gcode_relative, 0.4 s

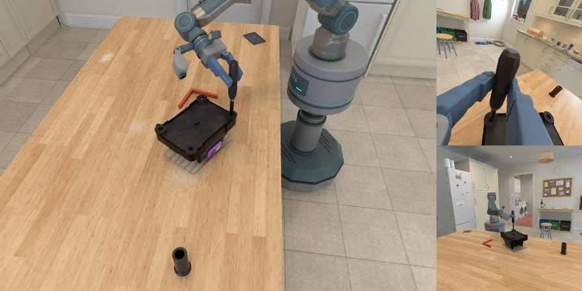R 656 269 284, -24 91 -34, 97 26 0, 28. Base. Camera 992 988 858, -25 -62 -74, -93 38 0

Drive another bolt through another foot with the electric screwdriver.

G91 G1 X0.1 Y-0.3 Z-0.8 A0.0 B0.0 C0.0 S14.6
